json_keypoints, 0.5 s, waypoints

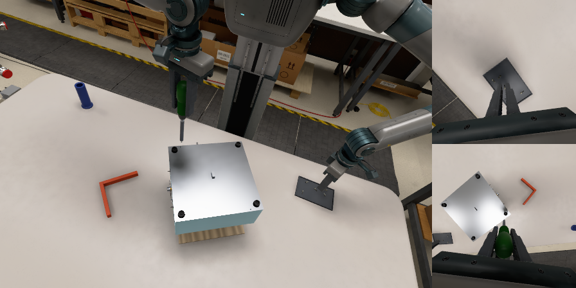R 493 -110 364, 0 0 -100, -26 -97 0, 35. L 342 412 48, 2 3 -100, 86 -51 1, 9. Base. Camera 932 75 805, -62 -11 -77, -32 94 13
{"right": {"points": [493.7, -109.5, 483.6, 500.6, -83.4, 363.5, 486.3, -136.1, 363.6]}, "left": {"points": [339.6, 409.3, 168.2, 354.9, 404.9, 48.4, 329.7, 419.9, 48.2]}, "base": [0.0, 0.0, 0.000]}

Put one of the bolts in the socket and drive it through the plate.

{"right": {"points": [500.9, -109.3, 479.1, 505.9, -88.7, 358.9, 494.2, -132.0, 359.4]}, "left": {"points": [339.5, 409.0, 168.4, 355.0, 404.6, 48.6, 329.5, 419.8, 48.4]}, "base": [-0.1, 0.3, 0.000]}
